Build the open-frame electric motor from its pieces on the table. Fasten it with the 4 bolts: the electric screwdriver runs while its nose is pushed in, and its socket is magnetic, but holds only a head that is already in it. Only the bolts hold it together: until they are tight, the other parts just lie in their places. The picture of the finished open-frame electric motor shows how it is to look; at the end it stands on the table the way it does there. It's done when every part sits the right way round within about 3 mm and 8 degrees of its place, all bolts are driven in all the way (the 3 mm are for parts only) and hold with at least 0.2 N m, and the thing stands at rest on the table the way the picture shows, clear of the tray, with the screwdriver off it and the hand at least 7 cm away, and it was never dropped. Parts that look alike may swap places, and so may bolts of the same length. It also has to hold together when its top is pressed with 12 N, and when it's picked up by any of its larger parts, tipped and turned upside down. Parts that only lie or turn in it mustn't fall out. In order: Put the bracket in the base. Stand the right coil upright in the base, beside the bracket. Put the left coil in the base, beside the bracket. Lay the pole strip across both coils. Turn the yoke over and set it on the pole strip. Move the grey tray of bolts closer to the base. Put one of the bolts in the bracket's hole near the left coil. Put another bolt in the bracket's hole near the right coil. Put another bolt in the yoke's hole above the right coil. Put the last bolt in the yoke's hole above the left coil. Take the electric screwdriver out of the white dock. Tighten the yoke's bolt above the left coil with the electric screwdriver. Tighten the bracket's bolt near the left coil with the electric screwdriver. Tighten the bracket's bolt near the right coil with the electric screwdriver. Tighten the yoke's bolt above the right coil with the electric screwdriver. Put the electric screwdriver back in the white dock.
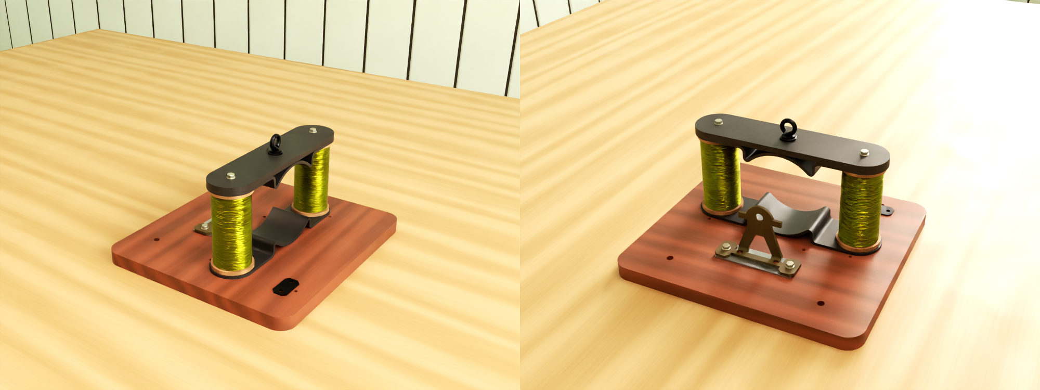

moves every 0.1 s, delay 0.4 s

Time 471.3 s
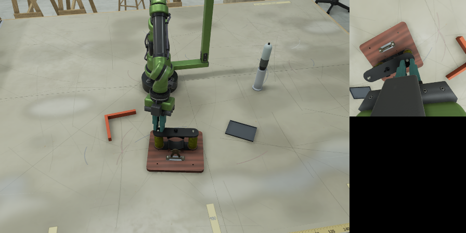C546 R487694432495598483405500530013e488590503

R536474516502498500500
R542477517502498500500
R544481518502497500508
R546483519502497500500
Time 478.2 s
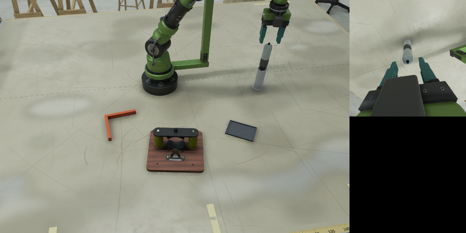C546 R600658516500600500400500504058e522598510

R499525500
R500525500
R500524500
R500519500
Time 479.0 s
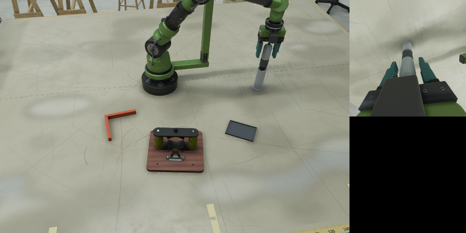C546 R599676516499600500400499504058e524600507

R500500500500500499460
R500500500500500499460
R500499500500500500460
hold
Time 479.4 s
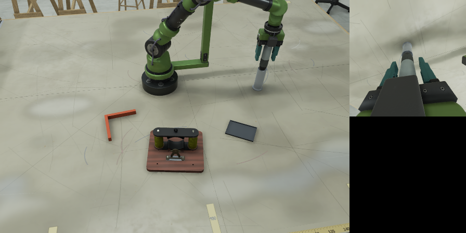C546 R599679516500600500400500504058e525601507

R500500500500499500460
R499501500500500500490
R499501500500500501490
R499501500500500501490
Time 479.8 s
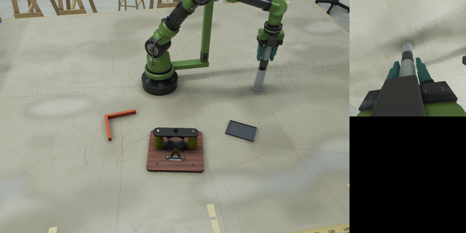C546 R599679516500600500400500504037e525601507

hold
hold
hold
hold
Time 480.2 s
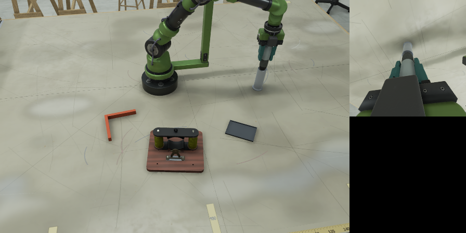C546 R599679516501600500400501504035e525601507

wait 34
R499500500
R499494499
R499487499
R500480499
R501475500
R501471501
R501470501
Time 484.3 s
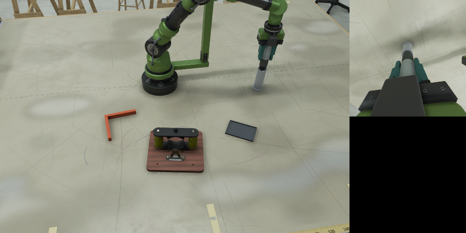C546 R599677516500600500400500504035e525600507

R501469500
R501469499
R499469500
R496471498
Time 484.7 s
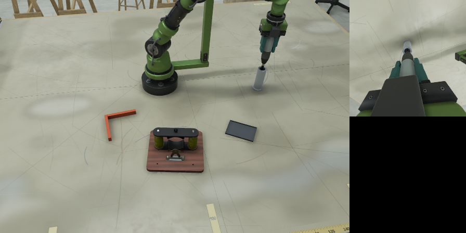C546 R599667516500600500400500504035e523599508

R489477492
R481485484
R471490476500499500500
R463492471500498500500
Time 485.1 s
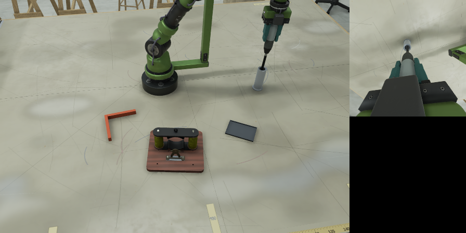C546 R599652516500600500400500504035e521598511

R458493469500498500500
R457494468500498500500
R457494466500498501500
R457494466500498501500
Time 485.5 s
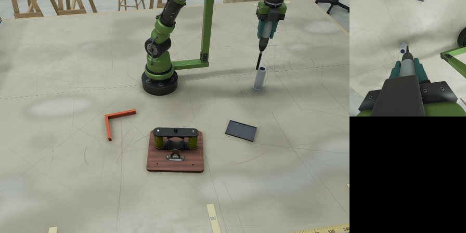C546 R589647508500600500400500502035e513594511

R457496466500498501500
R458497466500498500500
R458497466500498500500
R457497465499498501500
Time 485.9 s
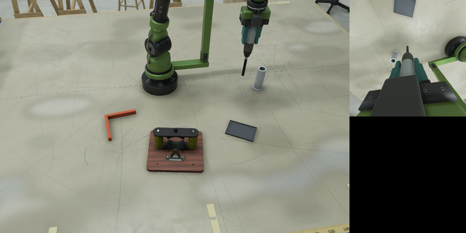C546 R568645493500600500400500499035e495588519

R457497465500498501500
R458497465500498500500
R458498465500498500500
R458498465499498501500
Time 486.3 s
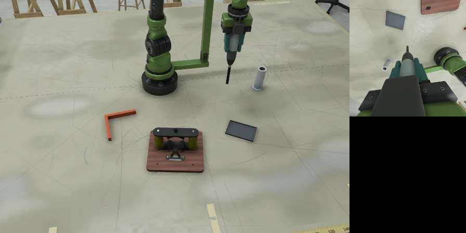C546 R552644480501600500400501496035e489587524

R457499466499498501500
R456499466500498500500
R456500466500498500500
R458501467500498500500
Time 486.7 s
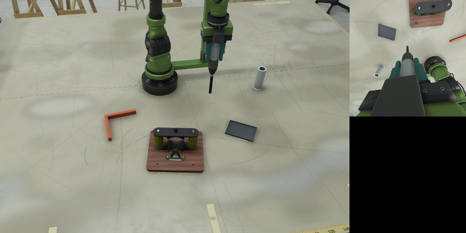C546 R531643463500600500400500493035e486587526

R459501467500498501500
R458501467499498501500
R459502467499498500500
R461503468
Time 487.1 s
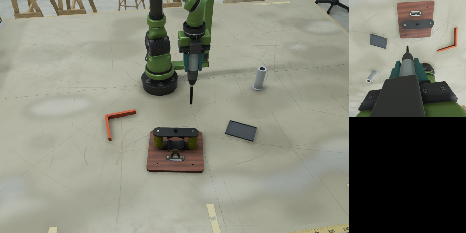C546 R514644451500600500400500490035e486587524

R468505474500499500500
R475506481
R485507489
R493507495
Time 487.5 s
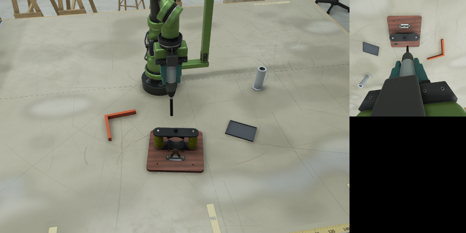C546 R494645435500600500401500487035e487588512

R498504499
R499501500
hold
hold
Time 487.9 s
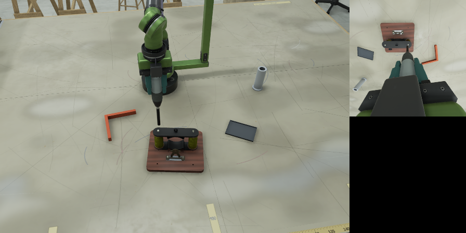C546 R487648429500600500401500486035e486589507

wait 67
R500503500
R500508500
R500510499
R500509499
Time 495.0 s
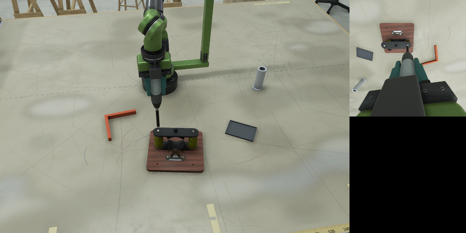C546 R486649429500600500401500487035e486589507

R500507500
R500504500
R500502500
R499501501
